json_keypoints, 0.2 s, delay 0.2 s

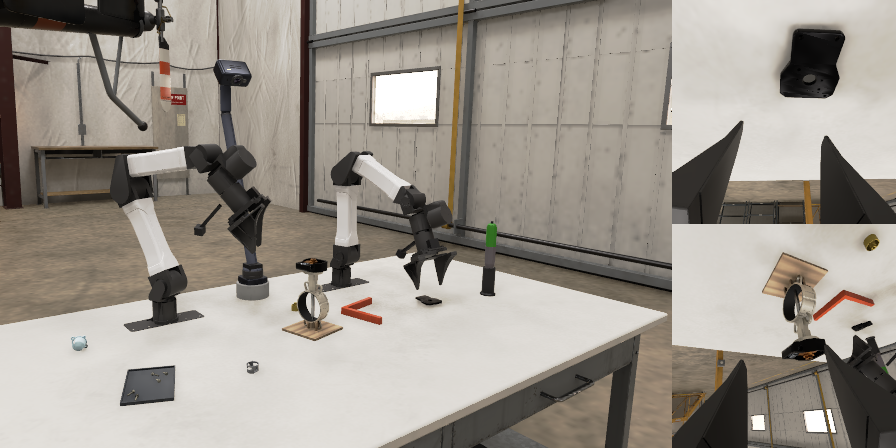R 271 -150 224, 42 49 -76, -76 65 0, 75. L 384 365 70, 45 -4 -89, 27 96 8, 75. Camera 1438 -815 511, -77 61 -17, 62 79 2
{"right": {"points": [221.4, -208.9, 315.8, 307.6, -180.2, 224.1, 235.1, -118.9, 224.3]}, "left": {"points": [330.1, 370.7, 177.2, 396.3, 410.9, 74.0, 371.1, 319.7, 65.9]}}

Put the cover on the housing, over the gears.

{"left": {"points": [320.8, 390.4, 166.8, 372.3, 437.4, 58.2, 360.0, 343.3, 53.2]}}
